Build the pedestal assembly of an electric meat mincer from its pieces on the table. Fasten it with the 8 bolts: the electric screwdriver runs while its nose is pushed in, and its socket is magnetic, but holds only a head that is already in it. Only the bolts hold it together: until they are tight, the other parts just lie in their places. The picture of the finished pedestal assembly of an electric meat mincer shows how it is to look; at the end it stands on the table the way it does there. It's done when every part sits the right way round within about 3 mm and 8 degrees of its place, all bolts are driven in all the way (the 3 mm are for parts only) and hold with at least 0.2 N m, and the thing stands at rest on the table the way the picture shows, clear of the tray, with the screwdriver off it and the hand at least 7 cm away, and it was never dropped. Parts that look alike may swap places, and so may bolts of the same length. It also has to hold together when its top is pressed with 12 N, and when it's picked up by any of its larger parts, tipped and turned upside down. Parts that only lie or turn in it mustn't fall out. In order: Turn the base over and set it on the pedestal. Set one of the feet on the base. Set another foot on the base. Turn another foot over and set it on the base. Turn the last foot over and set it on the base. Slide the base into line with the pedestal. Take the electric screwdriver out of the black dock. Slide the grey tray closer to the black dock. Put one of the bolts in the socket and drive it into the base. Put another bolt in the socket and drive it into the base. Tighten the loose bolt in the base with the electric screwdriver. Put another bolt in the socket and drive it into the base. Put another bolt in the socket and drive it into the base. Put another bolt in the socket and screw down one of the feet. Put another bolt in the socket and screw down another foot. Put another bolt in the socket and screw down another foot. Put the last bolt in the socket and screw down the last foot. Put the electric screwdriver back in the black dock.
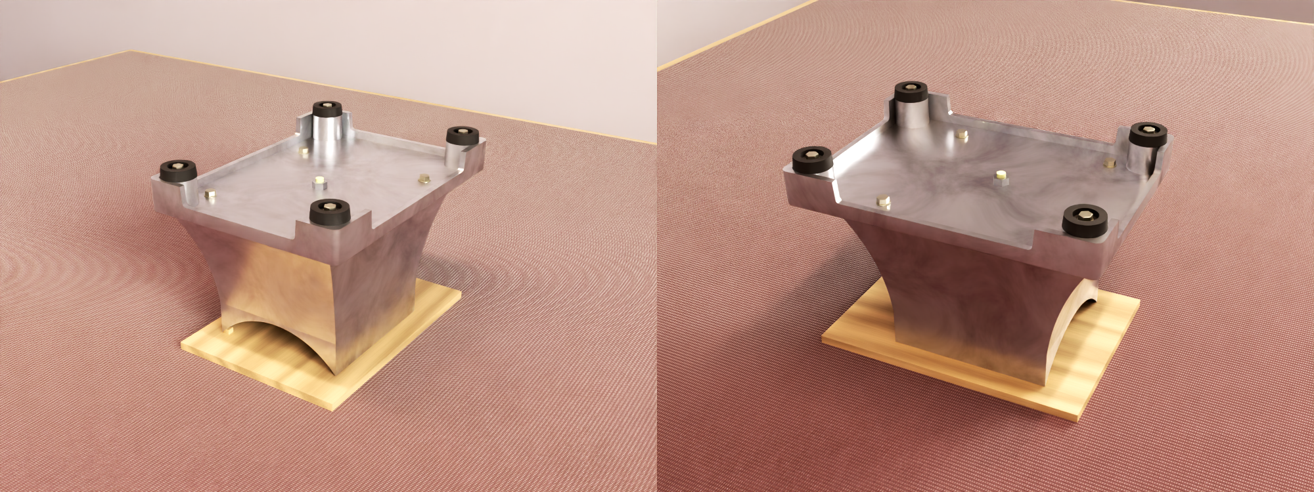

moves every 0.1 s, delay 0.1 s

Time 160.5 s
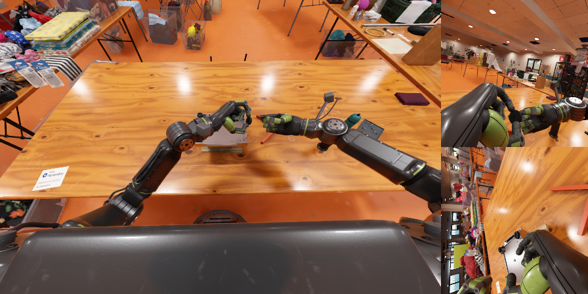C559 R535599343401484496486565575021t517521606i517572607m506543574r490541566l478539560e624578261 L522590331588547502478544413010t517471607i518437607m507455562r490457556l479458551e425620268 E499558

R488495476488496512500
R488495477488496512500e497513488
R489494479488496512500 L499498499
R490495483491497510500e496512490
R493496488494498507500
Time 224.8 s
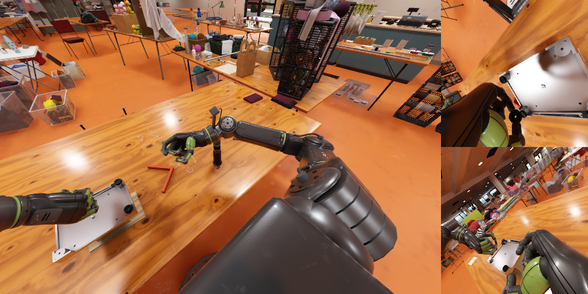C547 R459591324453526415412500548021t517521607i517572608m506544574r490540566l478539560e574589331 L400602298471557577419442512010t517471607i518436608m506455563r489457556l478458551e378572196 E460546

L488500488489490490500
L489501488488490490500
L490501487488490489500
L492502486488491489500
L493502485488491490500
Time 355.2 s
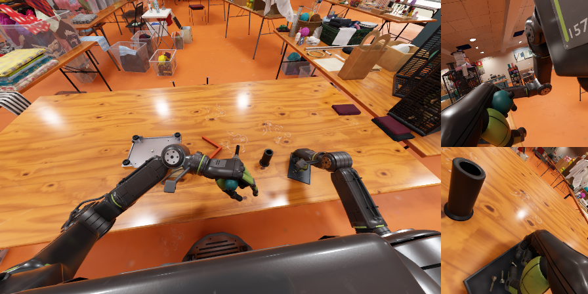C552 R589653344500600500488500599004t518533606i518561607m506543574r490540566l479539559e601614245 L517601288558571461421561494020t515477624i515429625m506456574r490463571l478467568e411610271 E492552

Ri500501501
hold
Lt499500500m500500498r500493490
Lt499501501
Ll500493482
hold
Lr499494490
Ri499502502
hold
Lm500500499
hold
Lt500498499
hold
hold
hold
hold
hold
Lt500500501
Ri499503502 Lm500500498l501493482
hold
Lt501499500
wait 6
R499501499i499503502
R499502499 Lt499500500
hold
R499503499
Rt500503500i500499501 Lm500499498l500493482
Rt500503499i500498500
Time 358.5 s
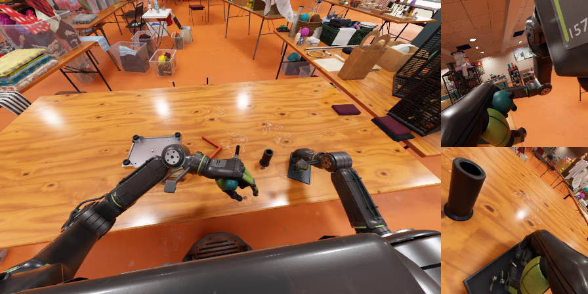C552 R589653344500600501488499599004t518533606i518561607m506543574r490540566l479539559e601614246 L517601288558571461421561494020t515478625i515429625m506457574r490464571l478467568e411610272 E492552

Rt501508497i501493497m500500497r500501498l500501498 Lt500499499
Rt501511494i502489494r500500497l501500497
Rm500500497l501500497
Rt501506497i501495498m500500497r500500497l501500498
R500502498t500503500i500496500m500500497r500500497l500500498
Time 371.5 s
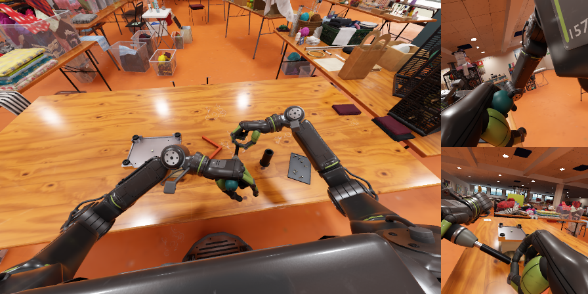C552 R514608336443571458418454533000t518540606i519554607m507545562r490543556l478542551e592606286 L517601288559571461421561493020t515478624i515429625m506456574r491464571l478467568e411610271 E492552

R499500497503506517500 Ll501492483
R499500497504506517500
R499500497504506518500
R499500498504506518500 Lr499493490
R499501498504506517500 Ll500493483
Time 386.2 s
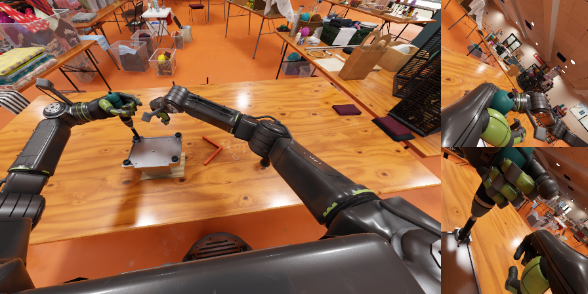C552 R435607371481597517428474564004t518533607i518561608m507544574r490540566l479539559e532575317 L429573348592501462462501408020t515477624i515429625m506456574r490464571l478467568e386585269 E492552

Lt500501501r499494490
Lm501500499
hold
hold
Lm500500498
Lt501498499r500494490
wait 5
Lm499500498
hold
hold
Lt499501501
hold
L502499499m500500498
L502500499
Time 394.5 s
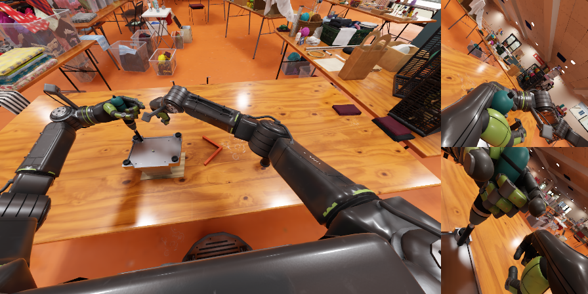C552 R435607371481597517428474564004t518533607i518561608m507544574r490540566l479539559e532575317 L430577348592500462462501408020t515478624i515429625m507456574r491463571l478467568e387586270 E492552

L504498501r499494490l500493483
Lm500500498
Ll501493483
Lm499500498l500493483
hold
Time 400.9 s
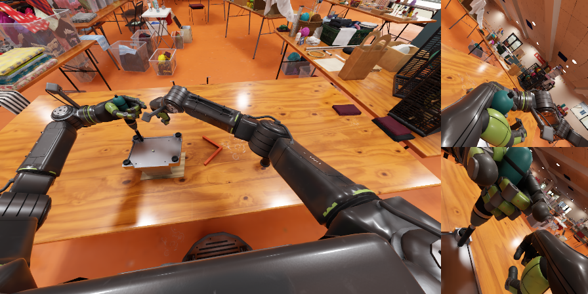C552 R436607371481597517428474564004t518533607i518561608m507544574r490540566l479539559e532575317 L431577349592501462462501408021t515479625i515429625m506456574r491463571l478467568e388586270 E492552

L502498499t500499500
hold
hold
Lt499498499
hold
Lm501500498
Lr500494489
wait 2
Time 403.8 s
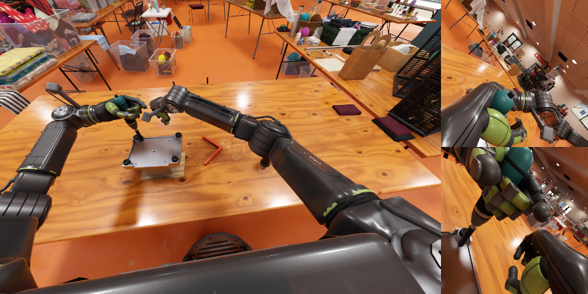C552 R436607371481597517428474564004t518533607i518561608m507544574r490540566l479539559e532575317 L431577349592501462462501408020t515478625i515429625m506457574r490463571l478467568e388586271 E492552

L500499499
L501499499
hold
L501499499m500499498
L501500498t499499500
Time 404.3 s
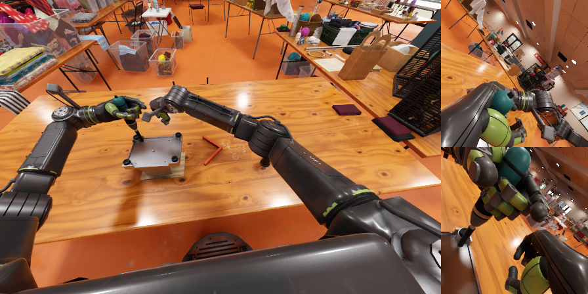C552 R435607371481597517428474564004t518533607i518561608m507544574r490540566l479539559e532575317 L431577349592501462462501408020t515478624i515429625m506457574r490463571l478467568e388587271 E492552

L500500498
hold
L501500498
L501501498t500500501
Lm499500498
L501499499500500500500
hold
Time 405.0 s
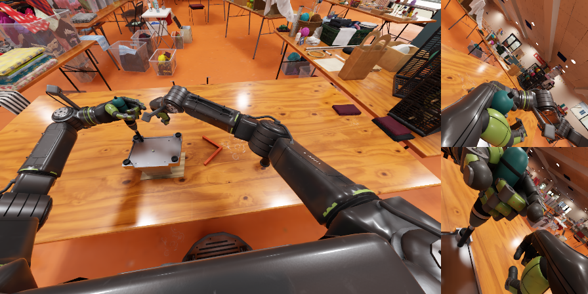C552 R435607372481597517428474564004t518533607i518561608m507544574r490540566l479539559e532575317 L430578349592501462462502408020t515478625i515429625m506456574r490463571l478467568e388587271 E492552

Lm500500498
hold
hold
Lt501500499
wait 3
Lm501500498
hold
hold
L501499500m500500498
L501499500500500501500t500499501
L502500499
L502501499
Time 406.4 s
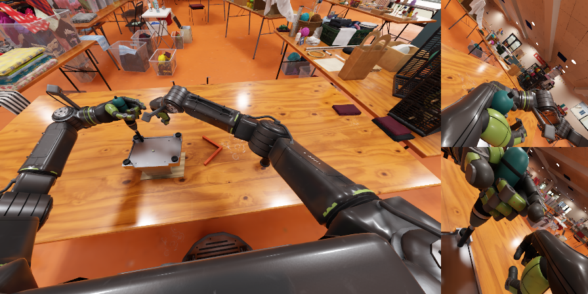C552 R435607372481597517428474564004t518533607i518561608m507544574r490540566l479539559e532575317 L430578349592501462462501408020t515478624i515429625m507456574r490463571l478467568e388587271 E492552

L502502499
L502502499
hold
L501502499l500492483
Lm499500498
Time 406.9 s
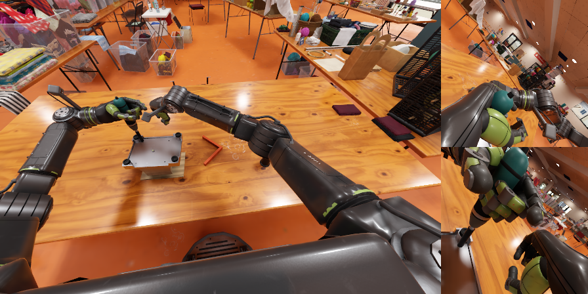C552 R435607372481597517428474564004t518533607i518561608m507544574r490540566l479539559e532575317 L431579349592502462462501408020t515478625i515429625m506456574r491463571l478467568e388587271 E492552

L501503499t499500499
hold
Lr500494489
Lm500500498
hold
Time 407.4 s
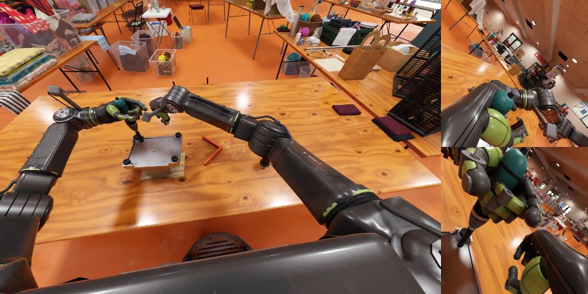C552 R435607372481597517428474564004t518533607i518561608m507544574r490540566l479539559e532575317 L431579349592502462462501408020t515478624i515429625m506456574r491463571l478467568e388587271 E492552

hold
hold
hold
hold
Lm501500498r499494490
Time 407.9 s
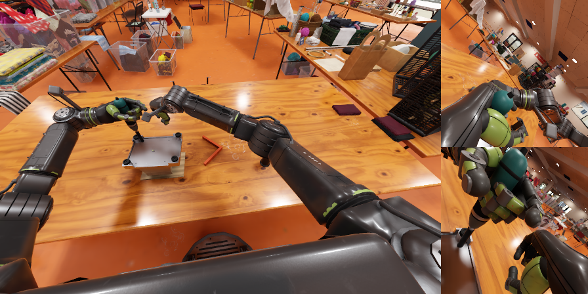C552 R435607372481597517428474564004t518533607i518561608m507544574r490540566l479539559e532575317 L431579349592502462462501408020t515478624i515429625m506456574r491463571l479467568e388587271 E492552

Lt500499501
Lt501499501
hold
hold
hold
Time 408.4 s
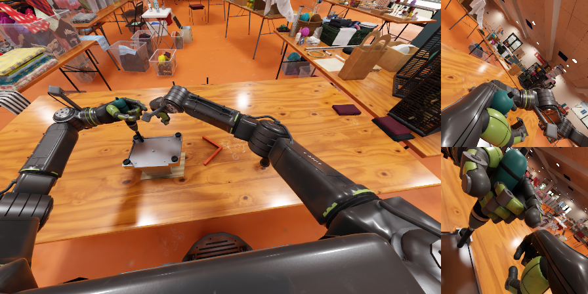C552 R435607372481597517428474564004t518533607i518561608m507544574r490540566l479539559e532575317 L431579349592502462462501408020t515478625i515429625m507456574r491463571l479467568e388587271 E492552

Lm499500498
hold
Lt500500499
hold
hold
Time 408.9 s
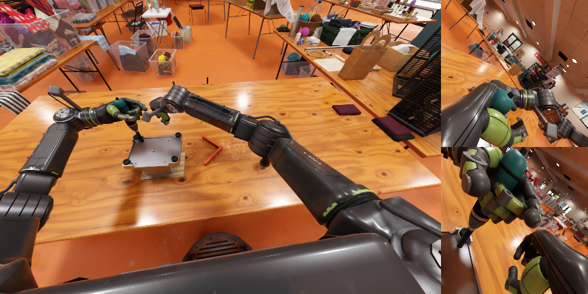C552 R435607372481597517428474564004t518533607i518561608m507544574r490540566l479539559e532575317 L431579349592502462462501408020t515478625i515429625m506456574r491463571l478467568e388587271 E492552

Lm500500499
hold
hold
Lr499494489
hold
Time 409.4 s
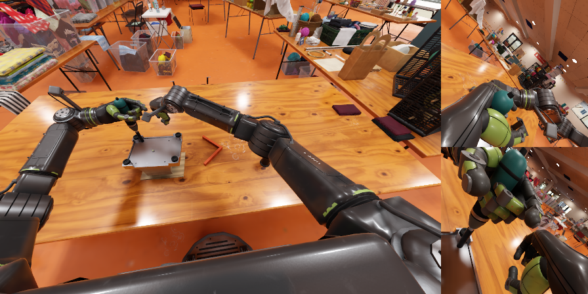C552 R435607372481597517428474564004t518533607i518561608m507544574r490540566l479539559e532575317 L431579349592502462462501408020t515478624i515429625m506456575r491463571l478467568e388587271 E492552

hold
hold
Lt499500501
hold
Lm501500498
Lt500499500
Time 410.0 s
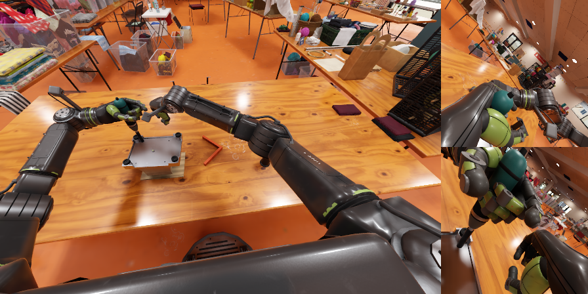C552 R435607372481597517428474564004t518533607i518561608m507544574r490540566l479539559e532575317 L431579349592502462462501408021t515478625i515429625m506456575r490463571l478467568e388587271 E492552

hold
hold
hold
Lm499499498
hold
hold
Lt500499499m500500498
Lr499494490
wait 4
Lt501500500
hold
R502499499
R509499499499499500500e508497503 L501497500t500500501
R518500498497499500500e518494506 L501494500r500494490
R529501497495498500500 L501492499t500500501
R538503495494497500500 L501488498
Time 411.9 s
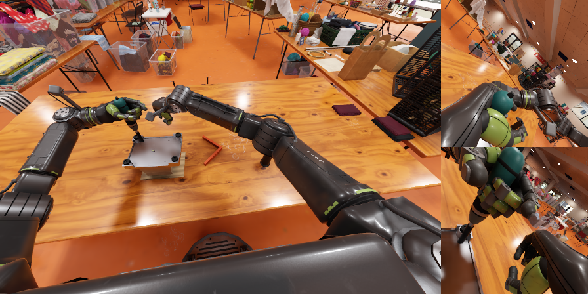C552 R438607372481597516427475564004t518533607i518561608m507544574r490540566l479539559e536574318 L431579349592502462462501408020t515478624i515429625m506456574r490463571l478467568e388587271 E492552

R544503492493496501500 L501484498l500493483
R548502491492495500500 L502482497
R550502492491495500500 L504478496501500501500t500499499
R549502492491496500500 L508476495502501502500
R548503491491496500500 L520481489506504505500
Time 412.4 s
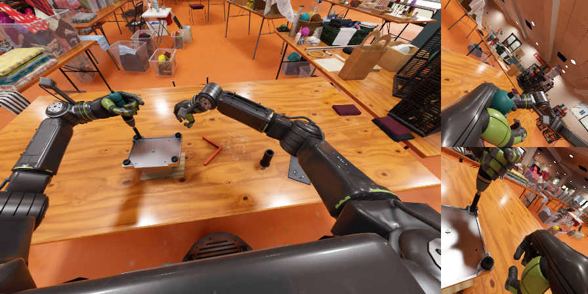C552 R462609368480598501423484561004t518533607i518561608m507544574r490540566l479539559e558578319 L431572348592501462462501408020t515478625i515429625m506456574r491463571l478467568e386585270 E492552

R548504491491495500500 L533489481510508507500t499500500
R549504493492495500500 L541494478512509508500
R549505494493495500500 L543496477512509509500e502500503
R550506493493495501500 L543499476513510508500
R550506491493495501500 L542501477514510507500
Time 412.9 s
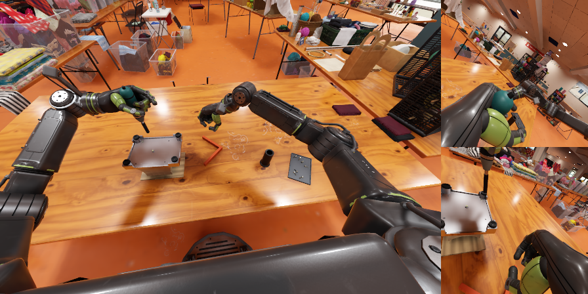C552 R488612363481597485418492557004t518533606i518561608m507544574r490540566l479539559e578580314 L447567339585519452449511415020t515478624i515429625m506456574r491463571l478467568e386585270 E492552

R550506490494495501500 L543504476514510506500
R549507490495495501500 L542506474515509505500
R548508491495495501500 L541508472515509504500e507506504
R547508491495494501500 L540508471515509504500
R548508490496494501500 L538510471515509503500t500499500
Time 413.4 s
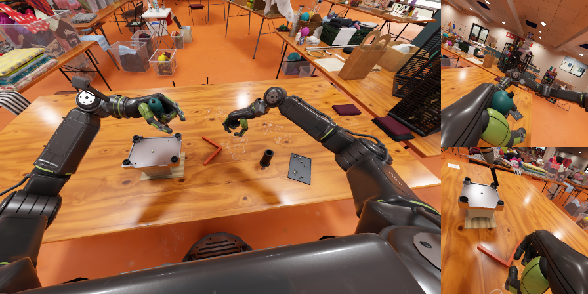C552 R514616359480594473413496549004t518533607i518561608m507544574r490540566l479539559e594582305 L469571326573540445433526430020t515478624i515429625m506456574r491463571l478467568e390589272 E492552

R547507489497494501500 L536513471515509502500t501499500r499494490
R546508489498495501500 L536517470516509501500
R545510489499495501500e518496485 L535518471516509500500m500501498
R545511489501494500500 L534518471515508499500l500492483
R545511489502494500500 L532518472515508498500
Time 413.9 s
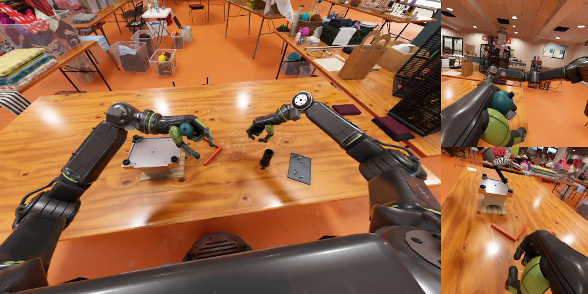C552 R539621353481593467409496540004t518533607i518561608m507544574r490540566l479539559e606581295 L489580310562557447422541452020t515478624i515429625m506456574r490463571l478467568e396596274 E492552

R546511490503494501500 L530520473515508498500
R547512491504494501500 L529521473515508497500
R545514489506494500500 L529522472515507497500m501500498
R543515488509494499500 L529523473515507496500
R539516488512493498500 L526520476513506496500
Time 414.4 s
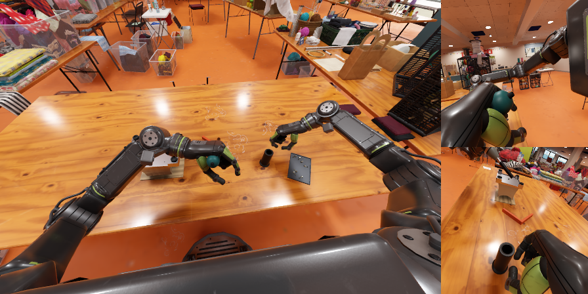C552 R562628349483594471405492531004t518533607i518561608m507544574r490540566l479539559e614579286 L505591298558567454419553475020t515478624i515429625m506457574r490463571l478467568e405605272 E492552

R536518488514492496500e515492481 L521517479511505497500e512510498
R532517489515492496500 L514512485508504499500m500499499
R527514491514493497500 L507505492505502499500
R519509494510495498500 L502501497m499499498r499494489
R512506496507497498500 Ll501492483
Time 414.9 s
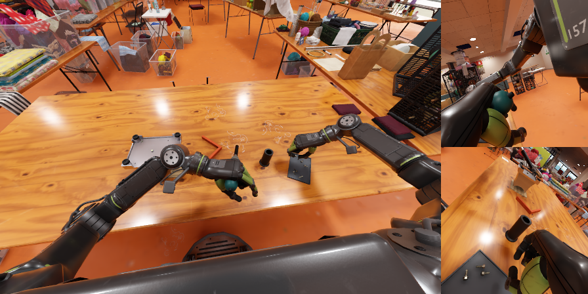C552 R584638344490599495401491514004t518533606i518561608m507544574r490540566l479539559e621575275 L517601288558572462421561494020t515478624i515429625m507456575r490463571l478467568e411611270 E492552

R505502498 L499499499t499500500
Lm500500498
hold
R499499499 Lr500494489l500493483
Ll501494484
Ll500492483
hold
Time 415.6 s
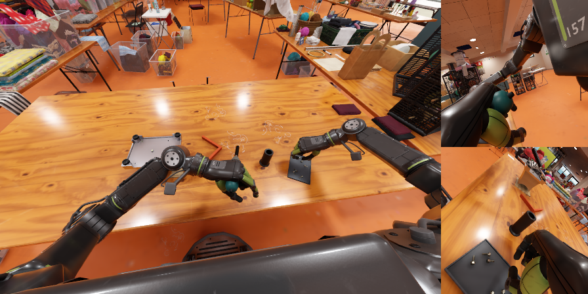C552 R587640344492600501401492511004t518533607i518561608m507544574r490540566l479539559e622574273 L517601288558572462421561494020t515478624i515429625m506456574r491463571l478467568e411611270 E492552

Lt501500500
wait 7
Ll500493484
Lt500499500m500501498
hold
hold
Lm500500498
Lt499500500
hold
hold
hold
Lr499494490
hold
Lm500499498
hold
hold
Lt501500500l500492483
hold
hold
hold
hold
Lm500500498
Ll501492483
hold
hold
Ll500492483
Ll501492483
R502499502500501499500 Lr500494489l501494484
R507499506500502498500 Lt499500500
R512498512500504498500 Ll500492483
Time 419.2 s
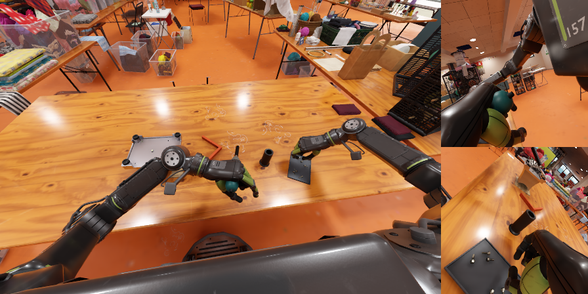C552 R588640345492600501401492512004t518533607i518561608m507544574r490540566l479539559e622575273 L517601288558572462421561494020t515478624i515429625m506456574r491463571l478467568e411611270 E492552

R516498517500506497500
R518498519500506496500
R517499518499505496500 Ll500493484
R514499514499505496500 Ll500492484
R509499510
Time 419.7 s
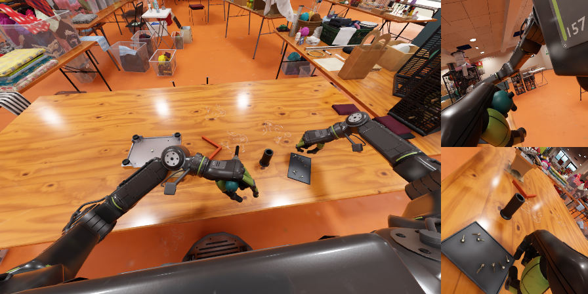C552 R597640354498600500402498522004t518533607i518561608m507544574r490540566l479539559e619577279 L517601288558572462421561494020t515478624i515429625m506456574r491463571l478467568e411611270 E492552

R504498505 Lr499494489
R501498501501501499500 Lt501500500
hold
hold
hold
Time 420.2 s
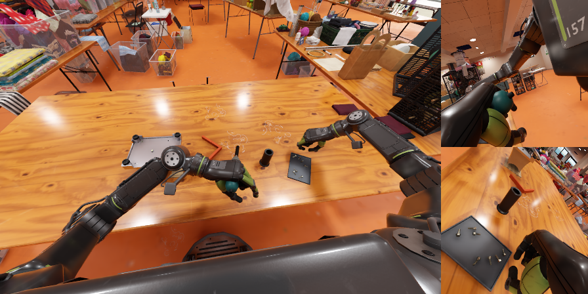C552 R599640356500600500403500524004t518533606i518561608m507544574r490540566l479539559e617577281 L517601287558572462421561494020t515478624i515429625m506456574r490463571l478467568e411611270 E492552

Ll500493483
hold
hold
hold
hold
hold
Lt499499500
hold
hold
hold
hold
hold
hold
Lt501500500
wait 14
Lt499500500
hold
Ll501492483
hold
hold
hold
R497499497500499500500
R494499494500498501500 Lt501500500
R490499490500496502500 Ll500493483
R483500485500495502500
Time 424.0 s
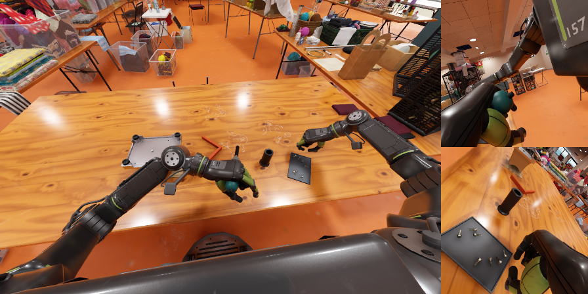C552 R598640355499600500403499523004t518533607i518561608m507544574r490540566l479539559e618577281 L517601287558572462421561494020t515478624i515429625m506456574r490463571l478467568e411611270 E492552

R479500482500494502500
R481499480500494502500
R485498481500495502500
R490498486500496501500
R494498492
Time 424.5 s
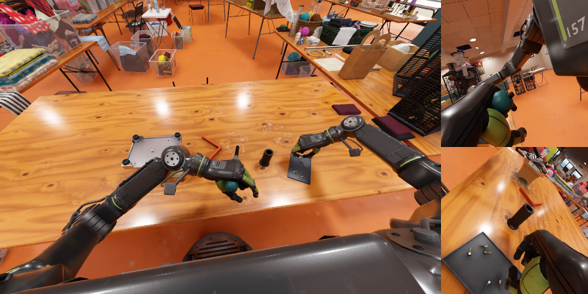C552 R590640347496600500401496513004t518533606i518561608m507544574r490540566l479539559e621576275 L517601287559572462421561494020t515478624i515429625m506456574r490463571l478467568e411611270 E492552

hold
hold
R499498499
hold
Lt499499500
hold
hold
hold
hold
hold
Lt501500500
hold
hold
hold
Lr500494490
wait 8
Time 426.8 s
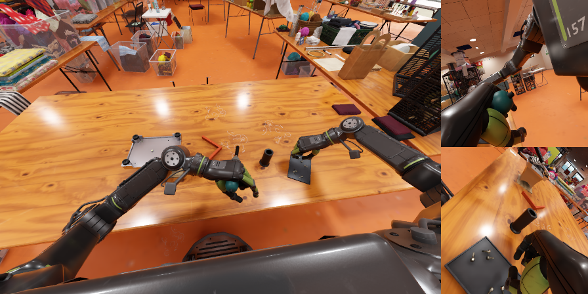C552 R588640345496600500401496511004t518533607i518561608m507544574r490540566l479539559e622575274 L517601288558572462421561494020t515478624i515429625m506456574r491463571l478467568e411611270 E492552

hold
Lr499494489
hold
Lt499500500
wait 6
Lt501500500
hold
hold
hold
hold
Lt500499500
R499499499501500500500
Re496512497
R499498499e493522496
Re491525497
Re489525498
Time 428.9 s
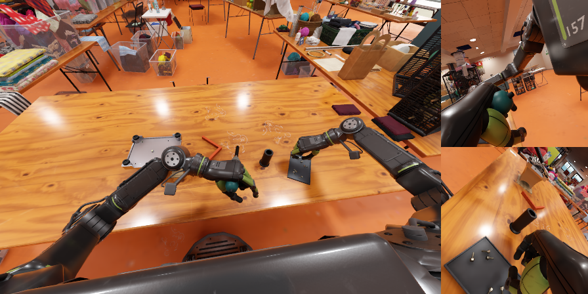C552 R588640345495600501401495511004t518533607i518561608m507544574r490540566l479539559e620580273 L517602288559572462421561494020t515477624i515429625m506456574r491463571l478467568e411611270 E492552

Re487525499
Re485526500
Re483527502
Re481526503
Re478525505 Lt499500500
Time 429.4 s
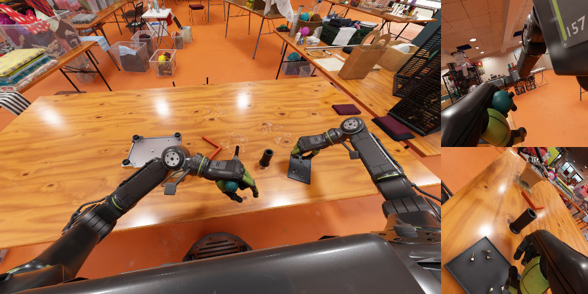C552 R588640345495600501401495511004t518533606i518561608m507544574r490540566l479539559e613594272 L517602288558572462421561494020t515477624i515429625m506456574r491463571l478467568e411611270 E492552

Re476523507
Re475522509 L499498499
Re473520510
Re472517512 Lm501501498
Re472514513
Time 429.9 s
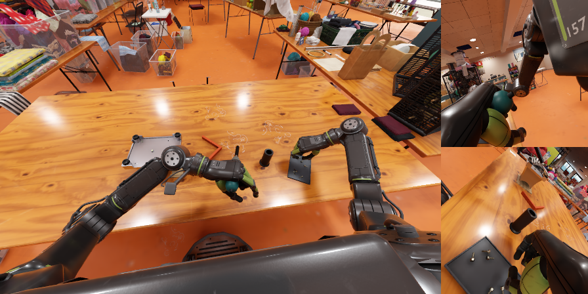C552 R588640345495600501401495511004t518533606i518561608m507544574r490540566l479539559e600607275 L517601288558572462421561494020t515477624i515429625m506456574r491463571l478467568e411611270 E492552

R499499499e478510512
Lm500500498
hold
Lt501500500
hold
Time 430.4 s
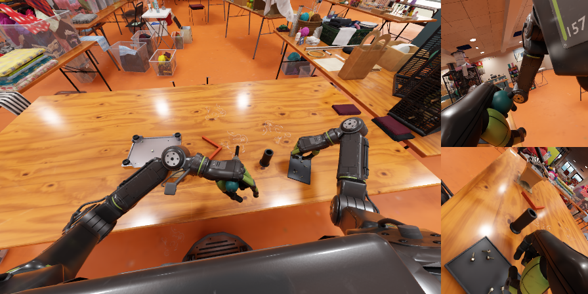C552 R588640345495600500401495511004t518533606i518561608m507544574r490540566l479539559e591611278 L517602287558572462421561494020t515478624i515429625m507457574r491463571l478467568e412611270 E492552

hold
Lm499499498
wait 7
Lm500500498
Lt499500500
hold
Lm501500498
hold
hold
hold
hold
Lm500500498
Lt501500500
Lm499500498
hold
hold
hold
hold
Lt500499500
R501498498500502500500
R503498498500507500500e506501492
R504498497500512500500e510501486
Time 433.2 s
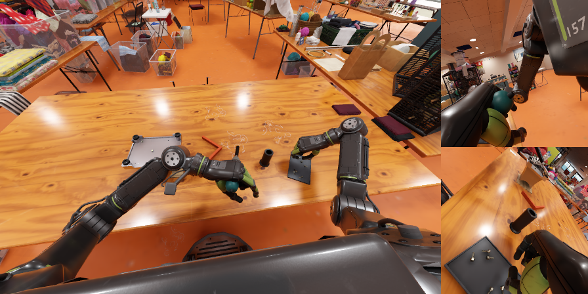C552 R589640345496600501401495512004t518533607i518561608m507544574r490540566l479539559e592611278 L517601288558572462421561494020t515478624i515429625m506456574r491463571l478467568e412611270 E492552

R505498496499516500500e511501482 Ll500492484
R507498497500518499500e511501481
R507499498500518499500e510502480 Lt499500500m501500499
R506499497500518500500
R506498497500518500500
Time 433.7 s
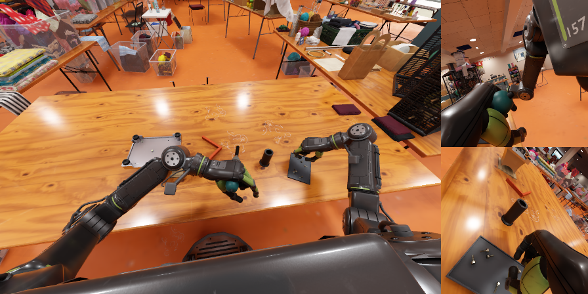C552 R592640344497600501408497540004t518533606i518561608m507544574r490540566l479539559e597612269 L517601288558572462421561494020t515478624i515429625m506456574r491463571l478467568e412611270 E492552

R506498497500518500500
R506499498500518499500
R506499497500518499500
R506499496499518500500 Lm499499498
R506498496499517500500
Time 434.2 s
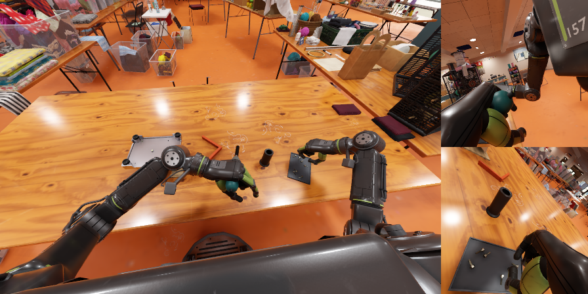C552 R596640343498600501427497568004t518533606i518561608m507544574r490540566l479539559e595616261 L517601288559572462421561494020t515478624i515429625m507456575r491463571l478467568e412611270 E492552

R507498496500518499500
R507499496500518499500 Lm500500498
R507499496500518500500 Lt501500500l500493483
R507498496500518499500
R506498497500518499500
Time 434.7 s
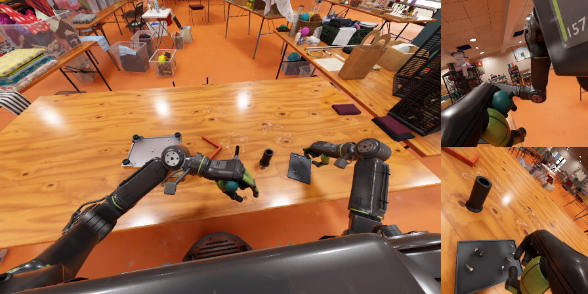C552 R600640341498600501454498589004t518533606i518561608m507544574r490540566l479539559e591619256 L517601288558572462421561494020t515478624i515429625m506456574r491463571l478467568e412611270 E492552

R506498498499517499500
R506498498499517500500
R506498498500518500500
R506498497500518499500
R507498497499518499500
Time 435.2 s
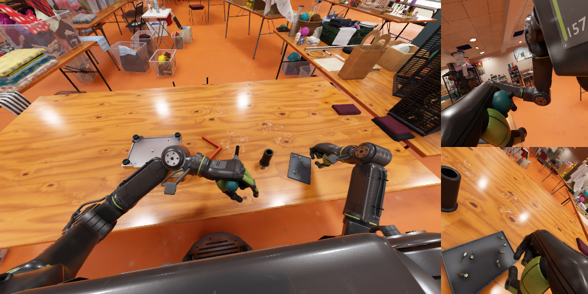C552 R604639341499600501486499599004t518533606i518561608m507544574r490540566l479539559e587622253 L517601288558572462421561494020t515478624i515429625m506456574r491463571l478467568e412611270 E492552

R507498496499518499500
R505499497500516499500
R504499498500511499500 Lt499499500
R502499499500507500500
R501498499500503500500
